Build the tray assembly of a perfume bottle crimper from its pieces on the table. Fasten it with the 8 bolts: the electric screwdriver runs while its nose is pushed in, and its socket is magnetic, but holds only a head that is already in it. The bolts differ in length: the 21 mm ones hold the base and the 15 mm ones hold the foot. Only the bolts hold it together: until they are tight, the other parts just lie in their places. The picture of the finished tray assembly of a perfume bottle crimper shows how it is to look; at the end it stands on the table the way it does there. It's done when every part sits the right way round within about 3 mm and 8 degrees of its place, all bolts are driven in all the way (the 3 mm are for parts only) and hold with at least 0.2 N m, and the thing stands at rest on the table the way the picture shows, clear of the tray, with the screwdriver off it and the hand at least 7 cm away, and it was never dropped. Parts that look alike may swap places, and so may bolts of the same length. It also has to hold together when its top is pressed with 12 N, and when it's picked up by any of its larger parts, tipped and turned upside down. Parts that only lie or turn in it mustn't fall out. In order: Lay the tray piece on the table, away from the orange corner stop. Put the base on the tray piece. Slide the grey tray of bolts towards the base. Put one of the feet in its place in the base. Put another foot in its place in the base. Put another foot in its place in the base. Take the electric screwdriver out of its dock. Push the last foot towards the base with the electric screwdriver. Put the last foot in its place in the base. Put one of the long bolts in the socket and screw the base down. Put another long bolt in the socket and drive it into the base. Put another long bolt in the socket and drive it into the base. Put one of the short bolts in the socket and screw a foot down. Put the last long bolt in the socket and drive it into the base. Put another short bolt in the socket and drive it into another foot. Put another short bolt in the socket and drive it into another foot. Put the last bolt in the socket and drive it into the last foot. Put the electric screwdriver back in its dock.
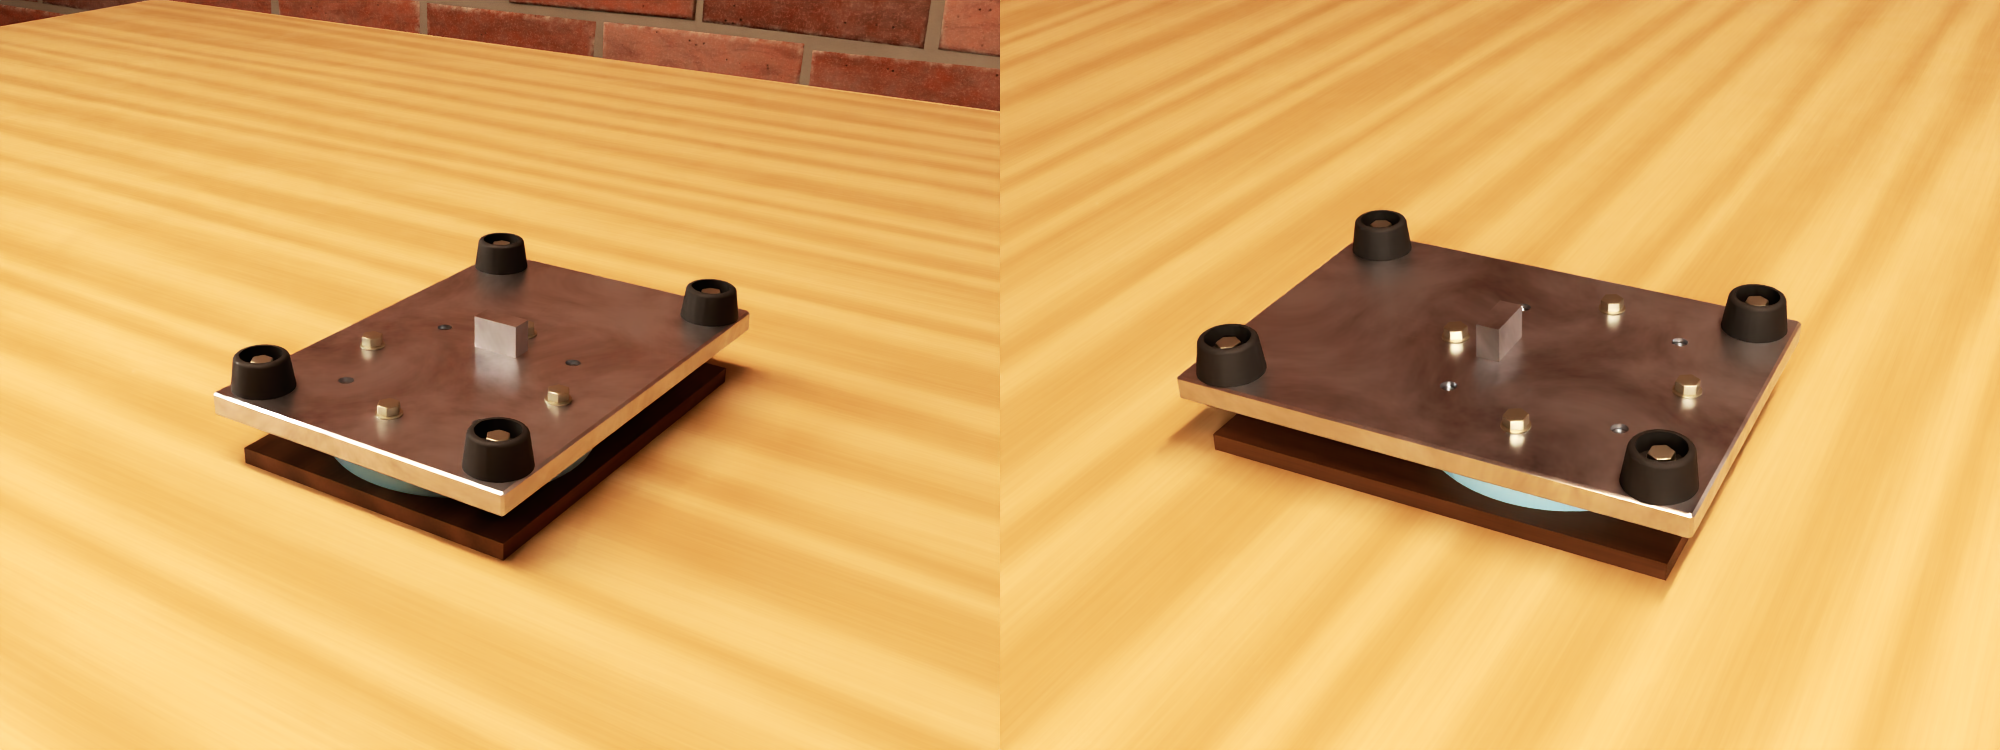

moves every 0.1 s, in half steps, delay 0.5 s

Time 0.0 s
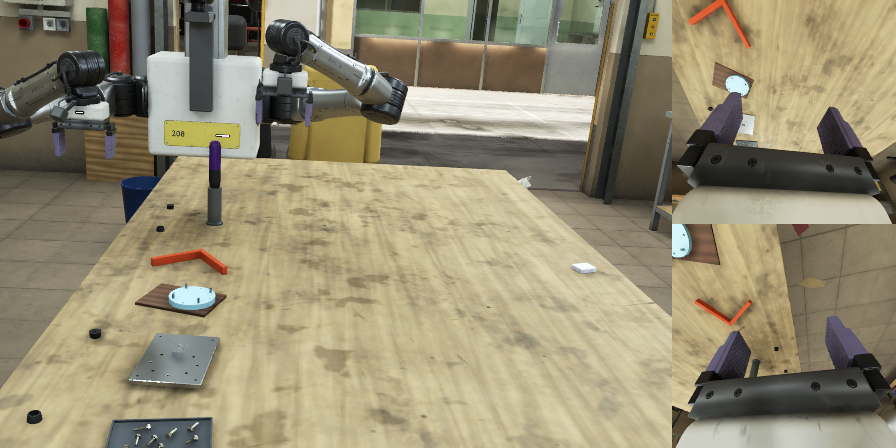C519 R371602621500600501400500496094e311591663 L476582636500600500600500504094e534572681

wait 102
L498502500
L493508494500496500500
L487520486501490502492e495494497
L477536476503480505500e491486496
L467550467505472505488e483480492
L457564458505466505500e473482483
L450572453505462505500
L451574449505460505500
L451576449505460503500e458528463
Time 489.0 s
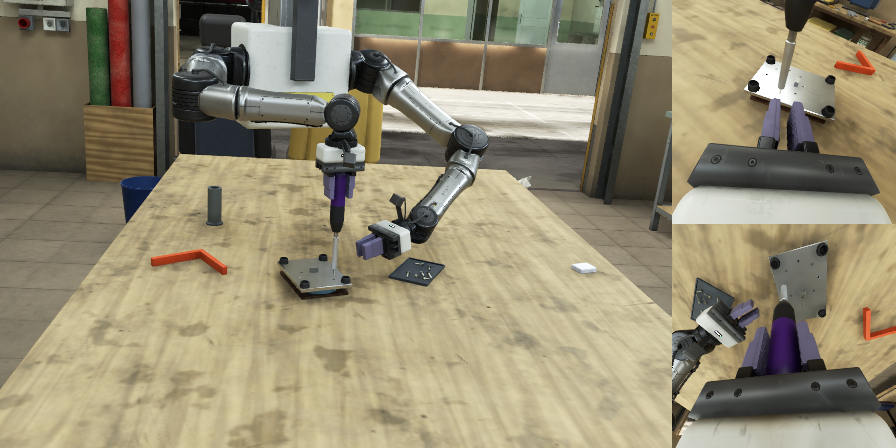C519 R508617620501600501406501466032e428570635 L523652631420522444442499582013e596606722

hold
hold
hold
hold
hold
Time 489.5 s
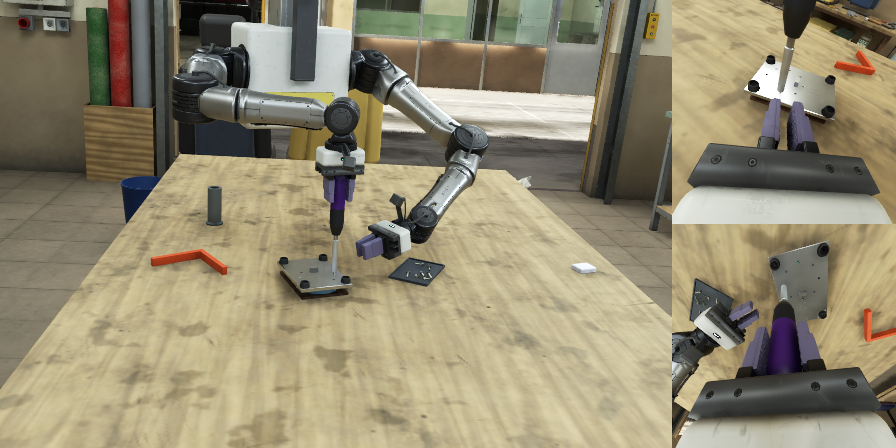C519 R508618620501600501406501466032e428570635 L523652631420522444442499582013e596606722

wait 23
R500500500 L495500503
R500502500 L489500510
R500504500 L477500519
R500506500 L461500532
L449500539
R500508502498500500500 L443498539502502499497
R500510500 L437498530506502493500
R500510500 L433498514507500487490
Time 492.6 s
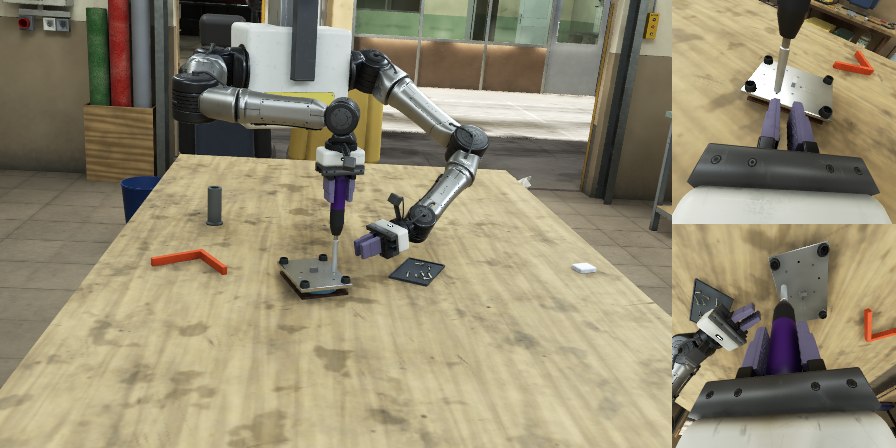C519 R508618619501600501406502466032e428570635 L521652633420522444442500582013e597607723

R500510498 L433500498513500483500
R500510500 L434502482515500479497
L439504471518500476500
L442506467519500474500
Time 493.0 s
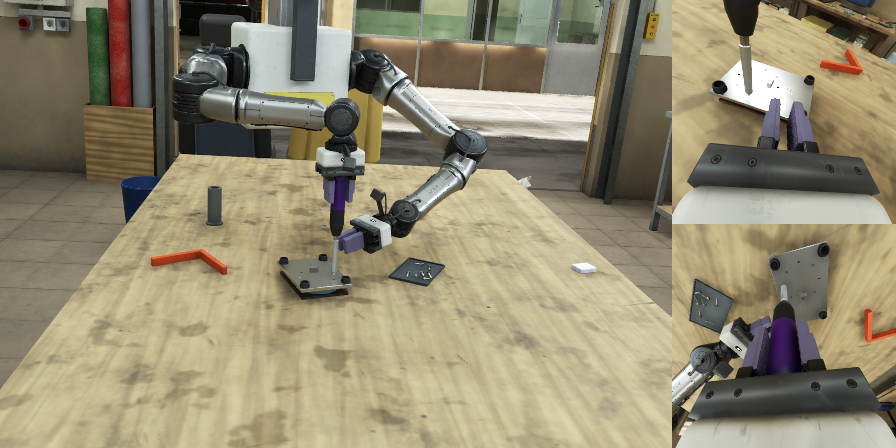C519 R509619620501600501406501466032e428571635 L509652641420524445443499582013e596610724

R500510500 L457514473515500479500
L477526484509500488500
R500510502 L493530496506500493500
L498524501
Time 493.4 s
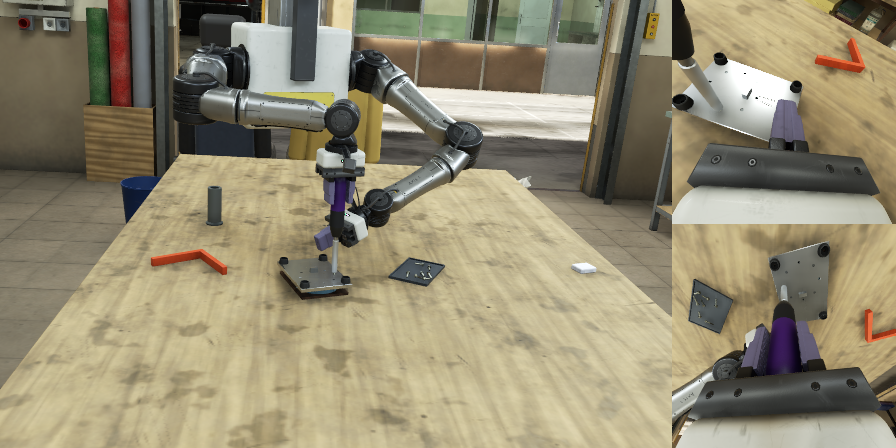C519 R509619620501600501406501466032e429571635 L495653638425541448442499582000e588599708

L500516502
R500510500 L500512500
L500506500
hold
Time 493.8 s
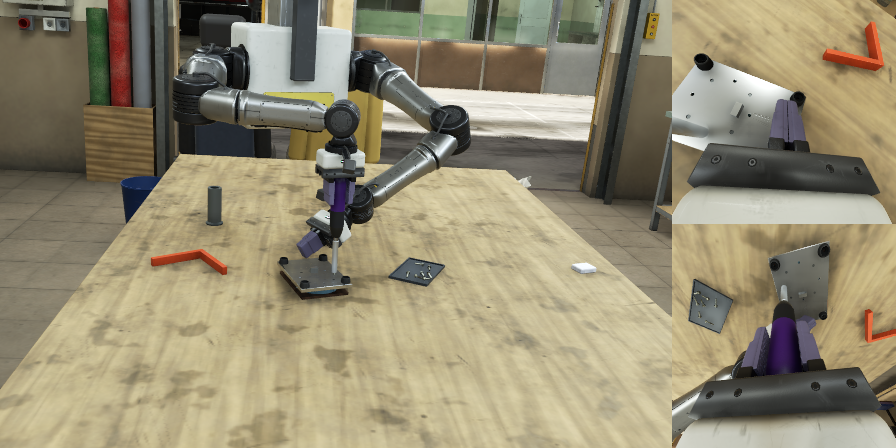C519 R509619619501600501406501466032e429571635 L489657634430553452442498582000e579591698

hold
R500510500
hold
R500510502
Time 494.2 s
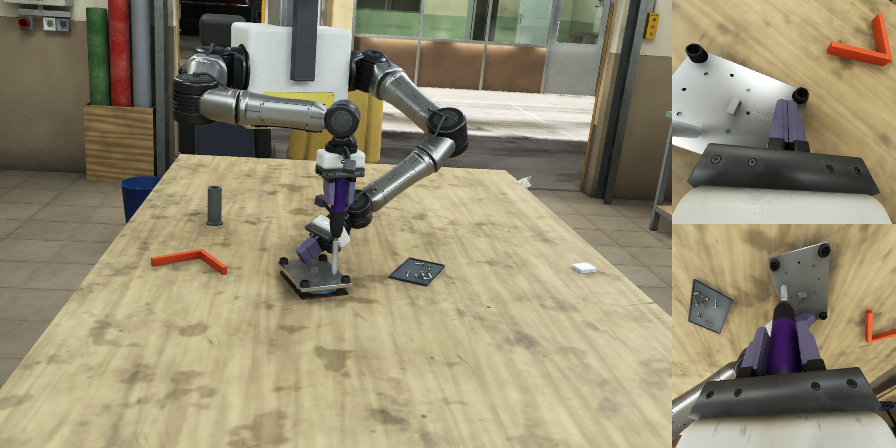C519 R509619619501600501406501466032e429571635 L489660634430553452442499582000e578592698

R500510502
hold
R500510500
R500512500
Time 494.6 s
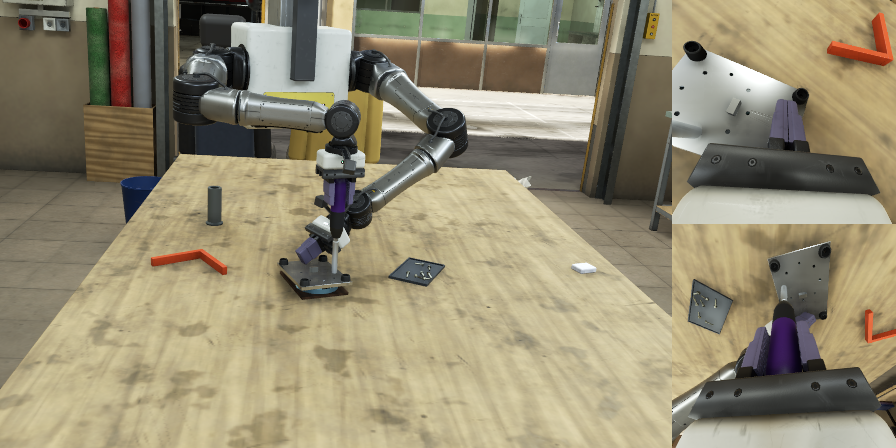C519 R509620619501600502406501466032e429571635 L489660634430553452442499582000e578592698

hold
hold
R500512502
hold
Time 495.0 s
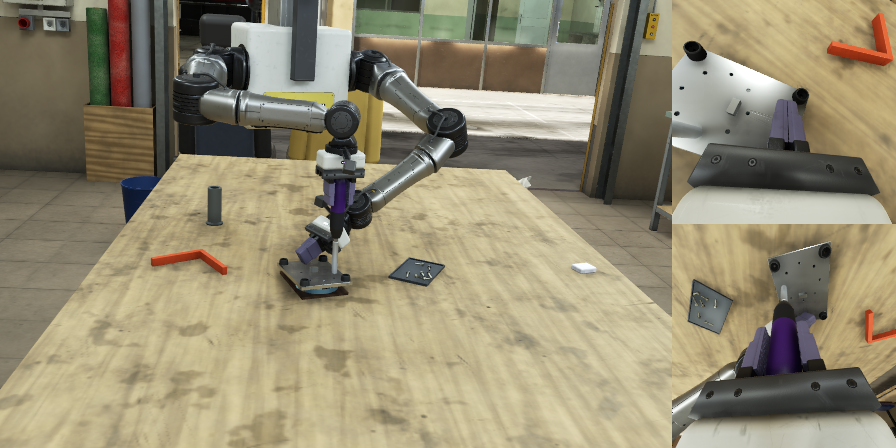C519 R509620619501600501406501466032e429571635 L489660634430553452442499582000e578592698

hold
hold
hold
L501504502500500500500
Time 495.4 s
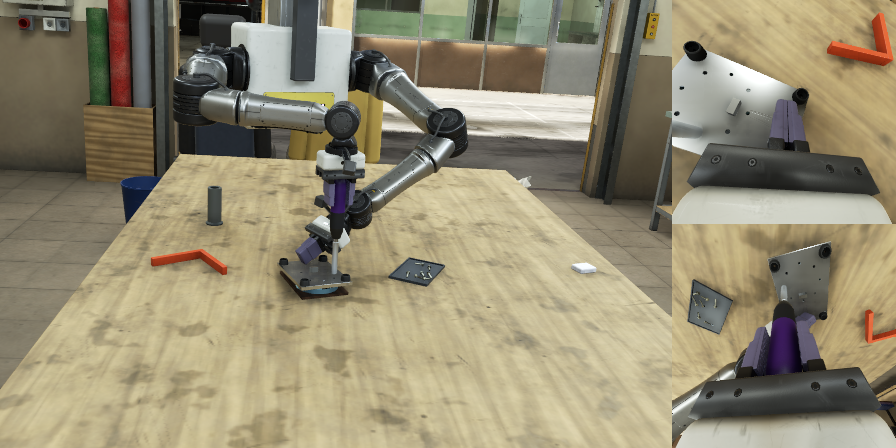C519 R509620619501600501406501466032e429571635 L489660634430553452442499582000e578592698

hold
hold
hold
L499504504
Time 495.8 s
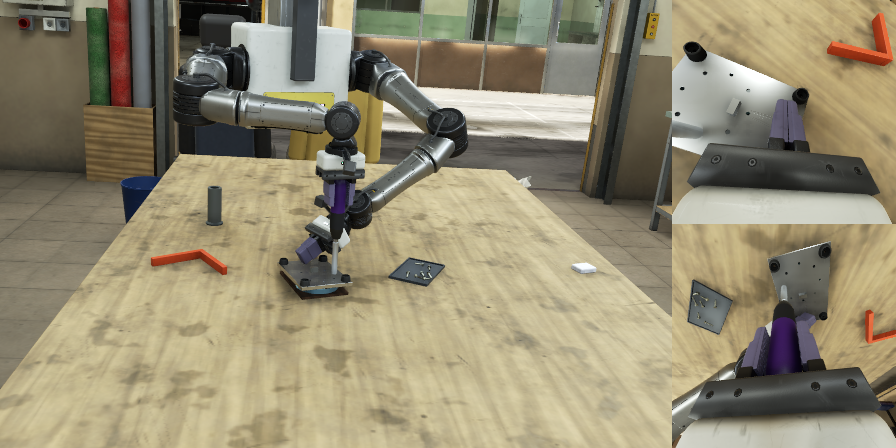C519 R509620620501600501406501466032e429571635 L489660634430553452442499582000e578592698

hold
hold
hold
hold
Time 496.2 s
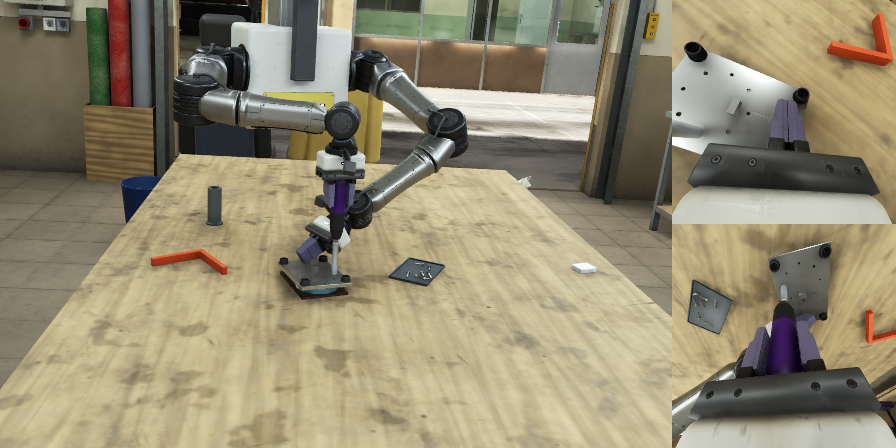C519 R509620619501600501406501466032e429572635 L489660634430553452442499582000e578593698

hold
hold
hold
hold
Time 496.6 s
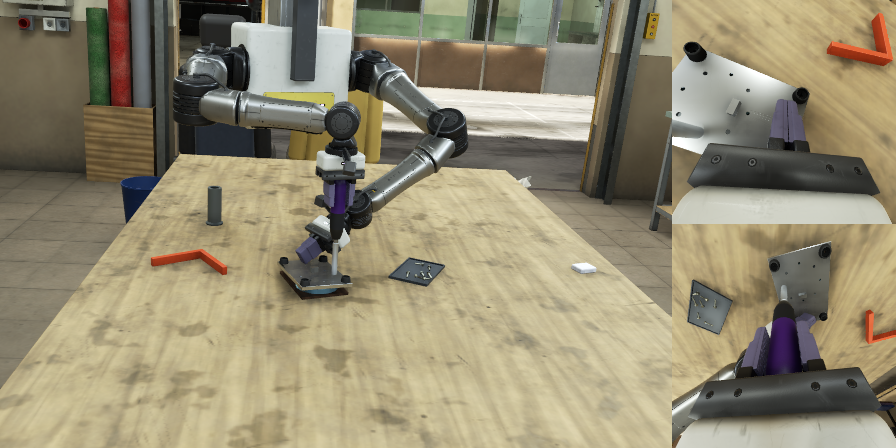C519 R509620620501600501406501466032e429572635 L489659634430553451442499582000e578593698

hold
hold
hold
hold
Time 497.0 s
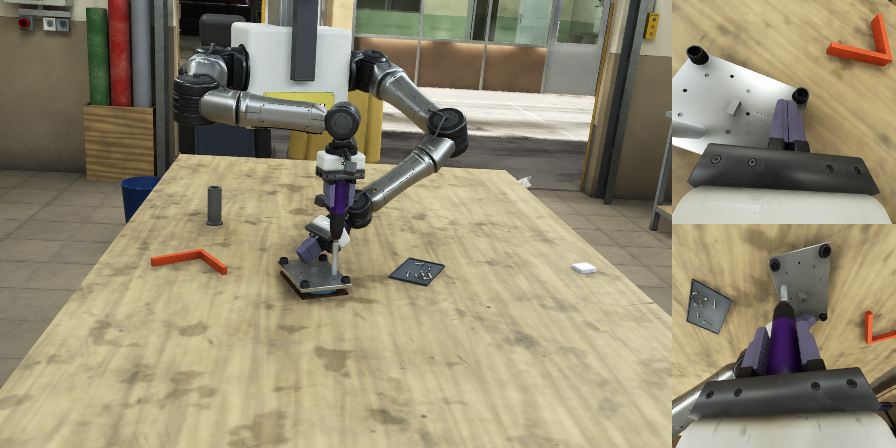C519 R509620620501600501406501465032e429572635 L489659634430553451442499582000e578593698

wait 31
R500506502
R500502502
R500496500
R500496500
R500496500
R500494500
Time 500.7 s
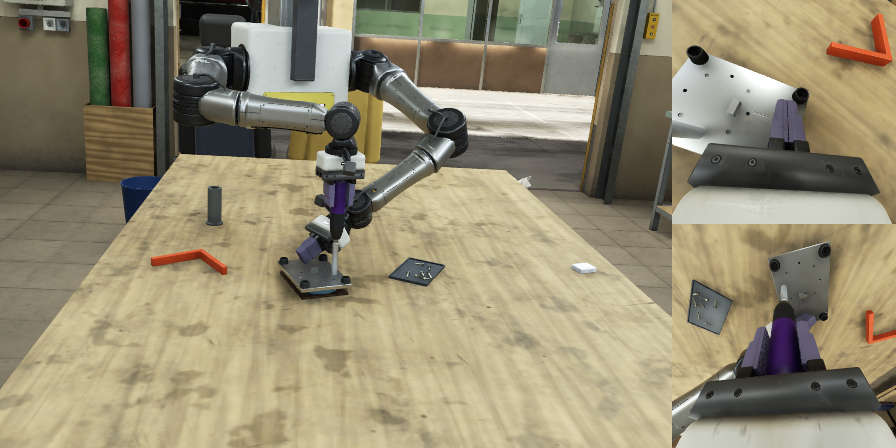C519 R509620620501600501406501466032e429572635 L489659634430553451442499582000e578593698

R500490500
R500482500
R500474500
R500462500
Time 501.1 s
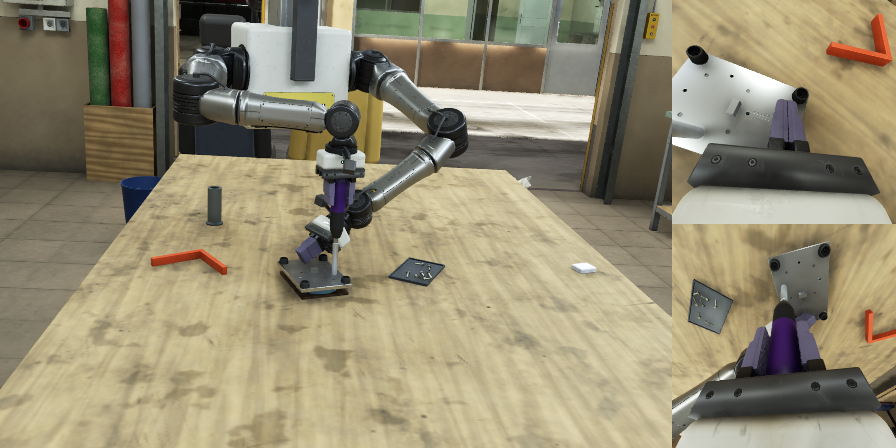C519 R509620620501600501406501466032e428571635 L489659634430553451442499582000e578593698

R500454500 L500504502
R500460500e500472500 L500498502
R500474502 L500490502e504494501
R500488502e500490500 L500474500
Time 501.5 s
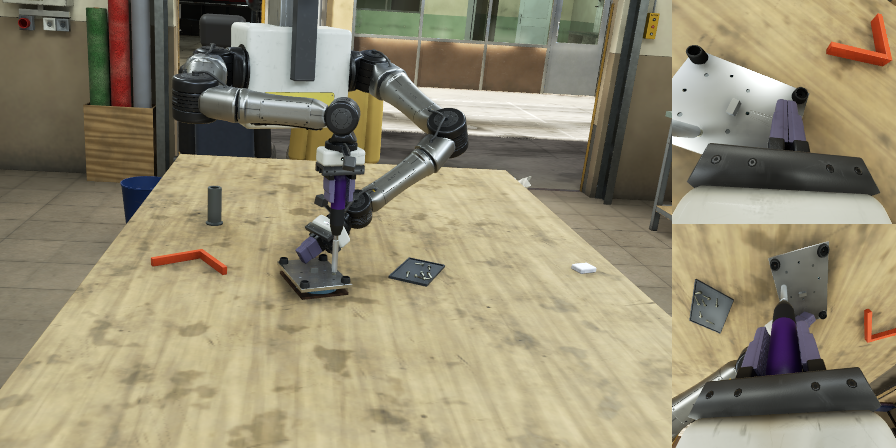C519 R509617620501600501406501466032e428570635 L489659634430553451442499582000e578593698

L500470500
L499468498
L502488499500498498507
L514492503503490495500
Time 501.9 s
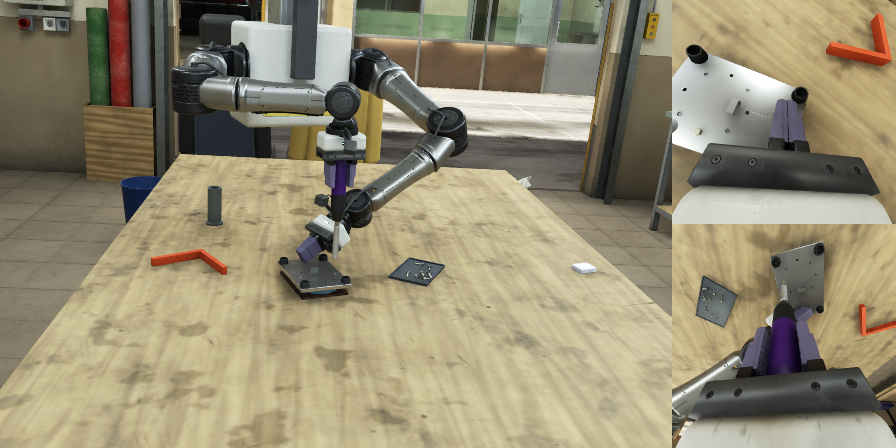C519 R509608620501600500406502466032e428565634 L489658634430553452442499582000e578591698

L529500507511480490510
L550506513518464486500
L566508518524454479509
L574510525526448478500
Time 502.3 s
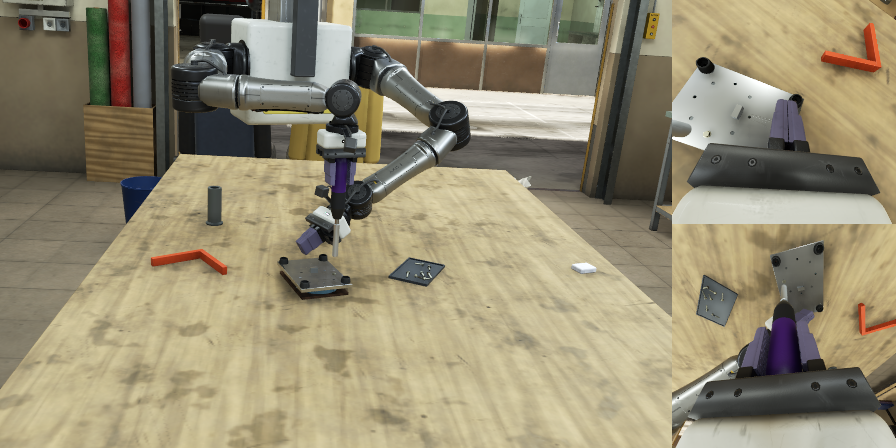C519 R508609620501600501406501466032e428565634 L489653634431553451442499581000e579587697

L574508525528446480500
R500498498 L574510527531446483500
L574510527534446486500
L574508527535446490500
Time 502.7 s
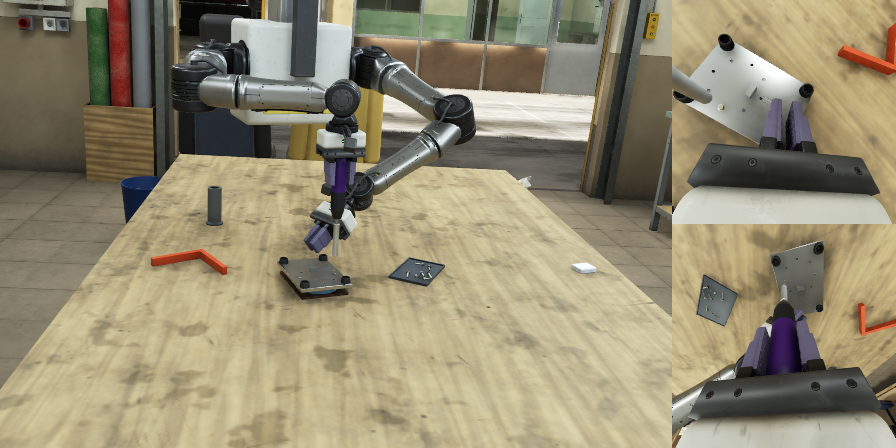C519 R508608620501600501406501466032e428565634 L499654637450566444424497565013e583582698

L571508528537446493500
L571508530536446497500
L568508531537446499500
L568508531536446503500
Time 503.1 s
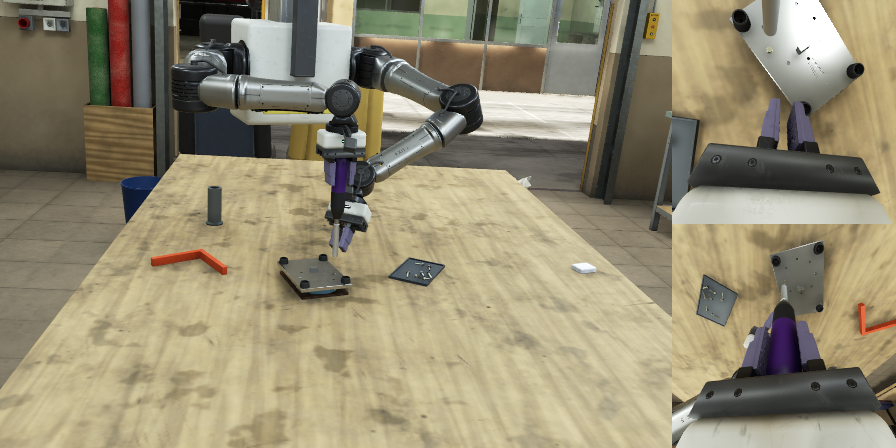C519 R508609620501600501406501466032e428565634 L515656642481583447405497530013e586575699

L567506529535446507500
L565506529534446511500
L563506530533448514500
L562506532531448518500
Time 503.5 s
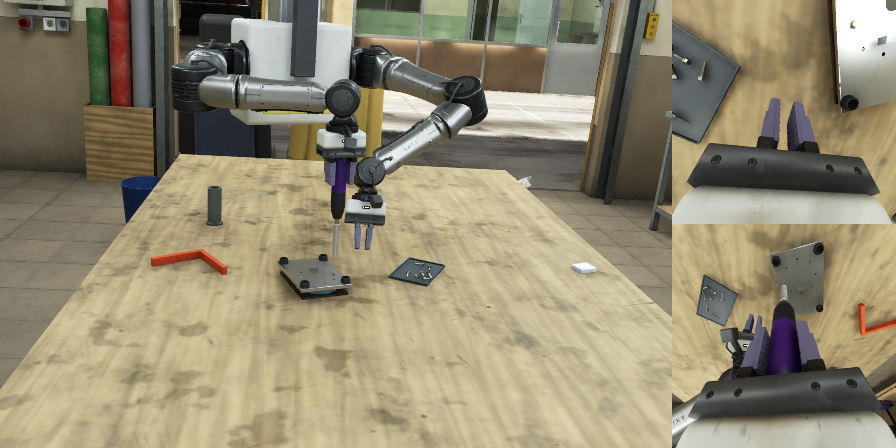C519 R508609620501600501406501466032e428565634 L530658649500595468400497490013e589571701

L561504529528446519500
L559504529528448521500
L551508525523454522500e534514539
Re500498500 L535514515515470514500
